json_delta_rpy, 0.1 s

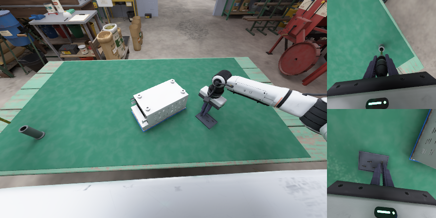R 505 -272 28, 0 0 -100, 82 58 0, 9. L 416 679 256, 0 0 -100, -86 51 0, 30. Base. Camera 143 -4 589, 58 -3 -81, -5 -100 0

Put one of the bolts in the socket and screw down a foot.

{"right": {"position": {"x": -0.1, "y": -0.2, "z": -2.4}}, "left": {"grip": 0.00}}
